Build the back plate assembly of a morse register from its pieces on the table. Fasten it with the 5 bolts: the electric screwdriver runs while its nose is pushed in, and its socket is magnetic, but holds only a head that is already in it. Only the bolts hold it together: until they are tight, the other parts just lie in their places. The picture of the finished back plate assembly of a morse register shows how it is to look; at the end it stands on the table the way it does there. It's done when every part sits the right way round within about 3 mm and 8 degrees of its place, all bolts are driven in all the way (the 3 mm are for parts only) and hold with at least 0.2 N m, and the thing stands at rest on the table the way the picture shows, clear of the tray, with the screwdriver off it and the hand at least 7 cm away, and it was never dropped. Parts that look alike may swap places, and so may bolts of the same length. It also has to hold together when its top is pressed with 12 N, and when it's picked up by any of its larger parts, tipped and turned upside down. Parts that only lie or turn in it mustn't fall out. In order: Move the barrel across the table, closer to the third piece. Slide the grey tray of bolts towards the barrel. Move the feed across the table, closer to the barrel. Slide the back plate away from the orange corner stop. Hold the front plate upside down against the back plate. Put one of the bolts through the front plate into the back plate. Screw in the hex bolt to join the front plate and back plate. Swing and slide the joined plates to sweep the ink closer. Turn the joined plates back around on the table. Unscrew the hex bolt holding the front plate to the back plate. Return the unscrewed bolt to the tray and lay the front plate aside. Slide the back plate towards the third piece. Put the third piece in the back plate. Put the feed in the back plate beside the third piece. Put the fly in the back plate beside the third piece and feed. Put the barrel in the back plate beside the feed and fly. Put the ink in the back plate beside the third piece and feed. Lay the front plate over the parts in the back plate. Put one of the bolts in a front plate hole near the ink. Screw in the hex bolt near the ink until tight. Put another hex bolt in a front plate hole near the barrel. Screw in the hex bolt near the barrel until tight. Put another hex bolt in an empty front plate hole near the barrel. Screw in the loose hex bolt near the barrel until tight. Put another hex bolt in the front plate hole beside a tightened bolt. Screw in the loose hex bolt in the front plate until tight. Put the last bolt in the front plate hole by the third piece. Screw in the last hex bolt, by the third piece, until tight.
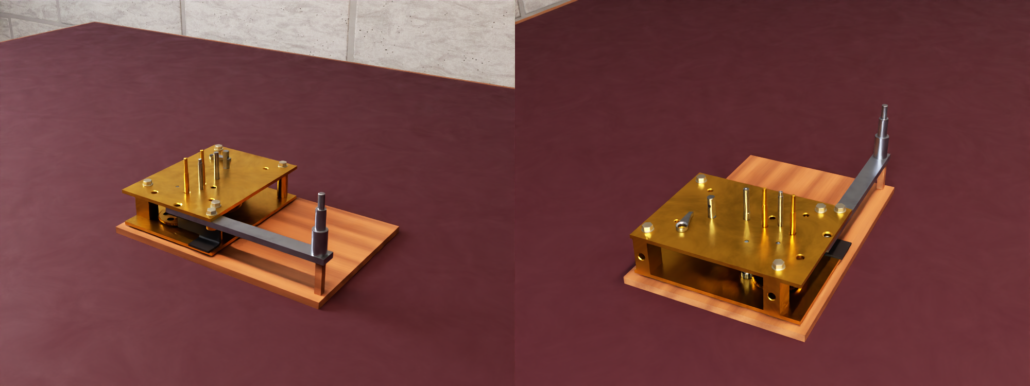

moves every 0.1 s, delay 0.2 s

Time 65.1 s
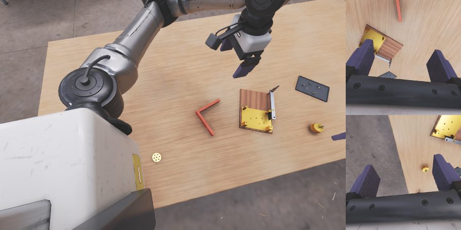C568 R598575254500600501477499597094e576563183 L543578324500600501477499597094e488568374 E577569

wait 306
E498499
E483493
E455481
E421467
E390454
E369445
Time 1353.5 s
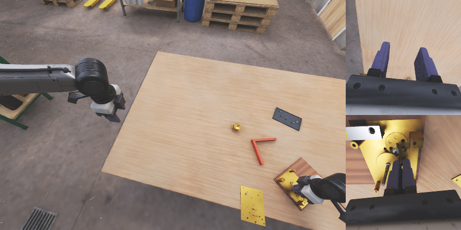C560 R635668252502600496422499438003e646572191 L446607312500600500514500599045e376537278 E508560

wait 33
R500500500500500500514
R500500500500500500506
hold
hold
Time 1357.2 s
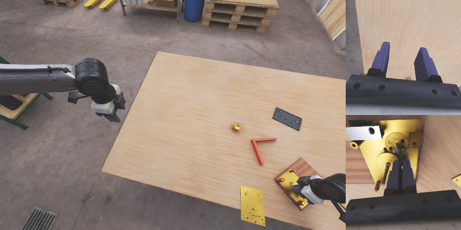C560 R635668252502600497422499438003e646572190 L446607312500600500514500599045e376537278 E508560

hold
hold
R500499500
R500495500
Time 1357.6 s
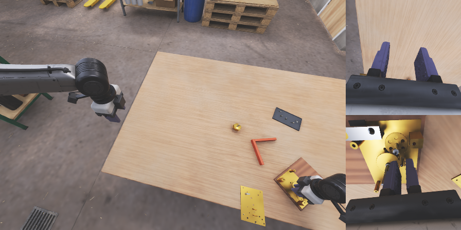C560 R635668252502600497422499438008e646572190 L446607312500600500514500599045e376537278 E508560

R500489500
R500482500
R501476500
R503473498
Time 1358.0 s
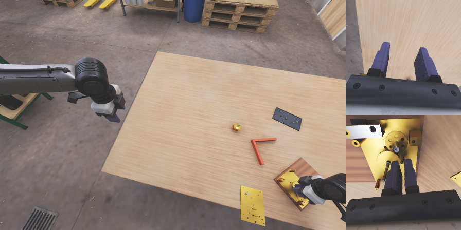C560 R635666252502600497422499438008e646571189 L446607312500600500514500599045e376537278 E508560

R505473495
R504477495
R503484496
R501492498
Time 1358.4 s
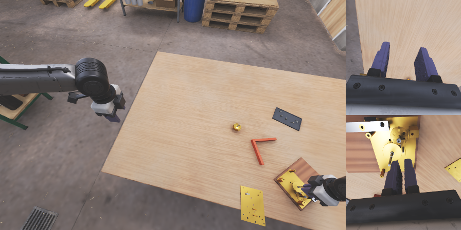C560 R636655251502600497422500438008e645568183 L446607312500600500514500599045e376537278 E508560

hold
hold
hold
hold
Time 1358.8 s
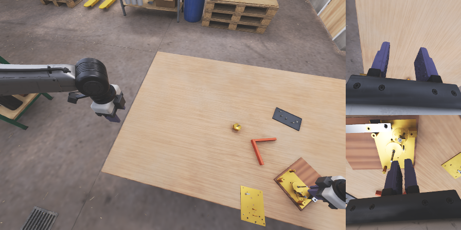C560 R636650250502600497422499438008e645567180 L446607312500600500514500599045e376537278 E508560

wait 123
R500500500500500500526
R497500505500498500500
R493500513500496500500
R487501524500494500500
R481501533500492501500
R476501539500490501500
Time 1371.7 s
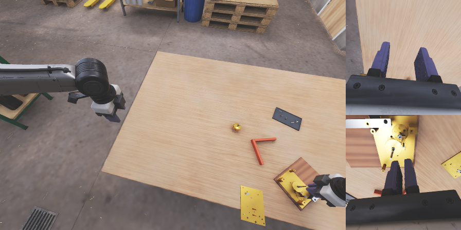C560 R635650253502600497424499435008e645567182 L446607312500600500514500599045e376537278 E508560

R475500543500489500500
R474501544500489500500
R473501544501489501500e495508546
R473502544501489501500
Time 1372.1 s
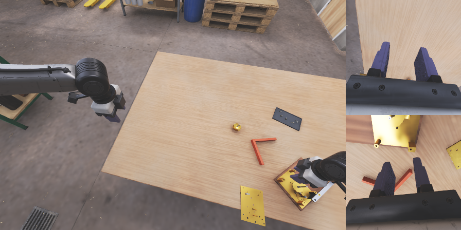C560 R626651268501600497433499426034e646572198 L446607312500600500514500599045e376537278 E508560

R474502546501489501500
R474502546500488501500
R473499546500488500500
R472499545500489500500e482505546
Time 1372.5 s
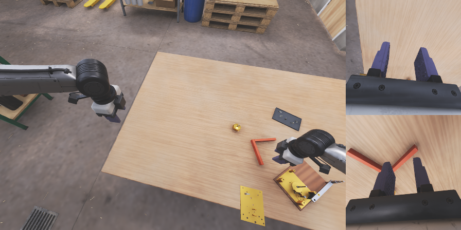C560 R614652288500600498447498416034e642577218 L446607312500600500514500599045e376537278 E508560

R472499544501489501500
R474499543501489501500
R475500544501489500500
R476502542500490500500
